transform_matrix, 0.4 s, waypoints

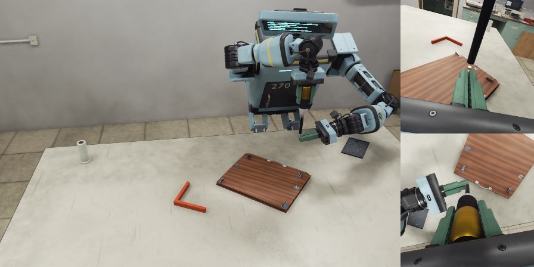R 554 -92 356, 1 0 -100, -2 -100 0, 35. L 552 -81 184, -1 -97 -24, -100 1 0, 2. Base. Camera 1791 -573 995, -85 6 -52, 8 100 -3
right matrix: 1.000 -0.020 0.008 0.554 -0.020 -1.000 0.003 -0.092 0.008 -0.003 -1.000 0.356; gripper: 0.035
left matrix: -0.001 -1.000 -0.009 0.552 -0.237 0.009 -0.971 -0.081 0.972 0.001 -0.237 0.184; gripper: 0.002
base: 0.000 0.000 0.000

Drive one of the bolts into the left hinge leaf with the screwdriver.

right matrix: 1.000 -0.026 0.010 0.553 -0.026 -1.000 -0.003 -0.092 0.010 0.003 -1.000 0.357; gripper: 0.025
left matrix: -0.001 -1.000 -0.009 0.553 -0.238 0.009 -0.971 -0.080 0.971 0.001 -0.238 0.187; gripper: 0.000
